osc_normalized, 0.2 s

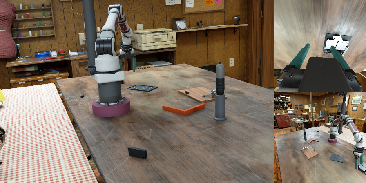R 237 525 72, 1 25 -97, -100 4 0, 76. Camera -315 -1402 450, 29 92 -25, 95 -32 -7

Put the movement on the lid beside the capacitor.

[-0.136, 0.222, -0.021, 0.026, 0.000, 0.000, -0.89]
